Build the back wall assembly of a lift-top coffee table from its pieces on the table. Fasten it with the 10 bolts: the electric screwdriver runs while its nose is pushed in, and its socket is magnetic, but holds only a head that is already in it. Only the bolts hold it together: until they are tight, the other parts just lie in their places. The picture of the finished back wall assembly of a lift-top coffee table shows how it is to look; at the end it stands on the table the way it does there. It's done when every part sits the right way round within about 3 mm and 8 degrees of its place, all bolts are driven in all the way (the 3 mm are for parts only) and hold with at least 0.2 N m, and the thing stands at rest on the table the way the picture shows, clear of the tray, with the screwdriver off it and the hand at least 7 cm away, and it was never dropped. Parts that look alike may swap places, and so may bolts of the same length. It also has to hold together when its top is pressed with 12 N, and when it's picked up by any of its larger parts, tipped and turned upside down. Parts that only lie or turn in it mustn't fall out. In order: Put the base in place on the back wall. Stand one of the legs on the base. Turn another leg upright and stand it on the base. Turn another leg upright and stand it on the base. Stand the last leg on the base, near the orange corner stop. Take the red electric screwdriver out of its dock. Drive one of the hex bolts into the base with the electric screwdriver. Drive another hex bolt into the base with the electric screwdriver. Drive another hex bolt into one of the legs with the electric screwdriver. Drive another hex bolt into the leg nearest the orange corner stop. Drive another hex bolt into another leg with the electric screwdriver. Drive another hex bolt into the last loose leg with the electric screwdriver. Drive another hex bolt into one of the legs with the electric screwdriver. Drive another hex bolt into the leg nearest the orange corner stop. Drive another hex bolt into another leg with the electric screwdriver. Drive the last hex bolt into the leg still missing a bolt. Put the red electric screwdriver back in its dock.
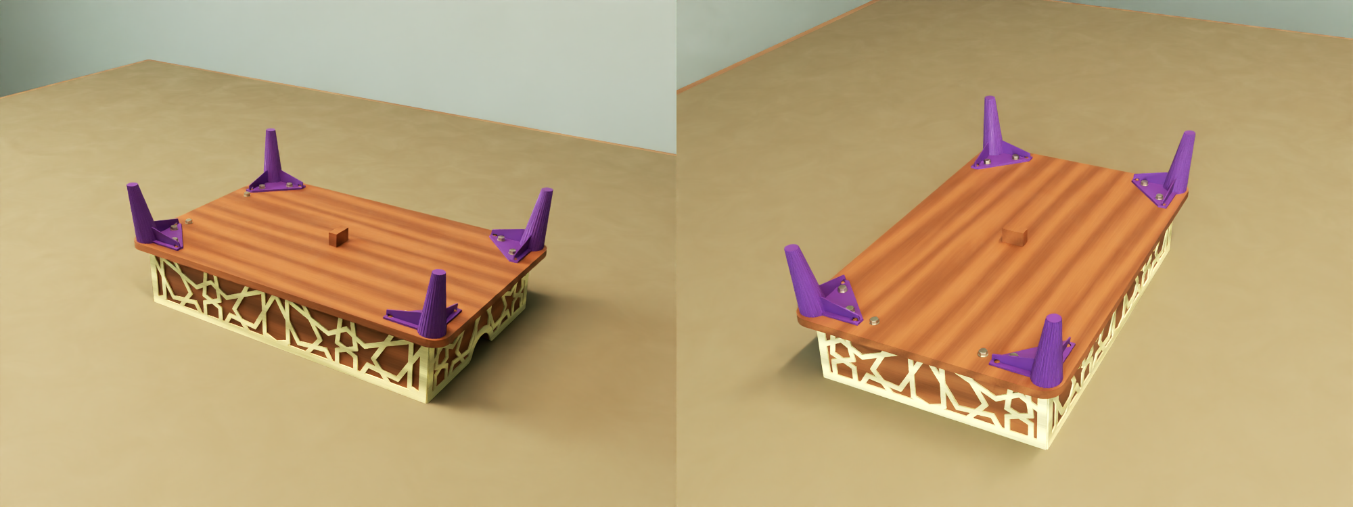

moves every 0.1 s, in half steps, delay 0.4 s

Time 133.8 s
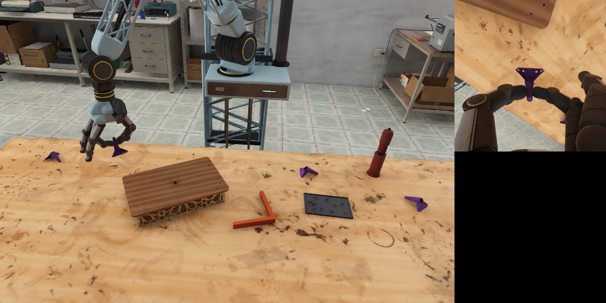C534 R404643477498600501422499438009t500481658i530600673m500514660r470600673e463484520

R528502440500464500500
R527508443500466500500
R522514452500472500500
R520518460500478500500
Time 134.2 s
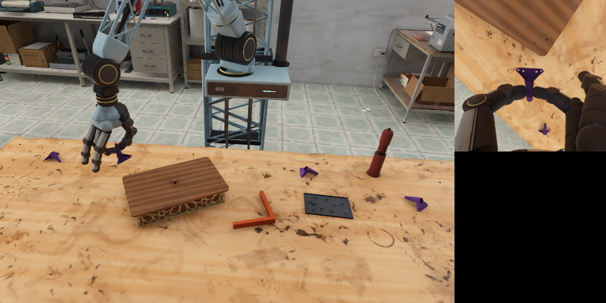C534 R410641465497600501440499420009t500481658i530600673m500514660r470600673e466484517

R512520476498488501500
R505518488
R503510496
R500504500500500500500
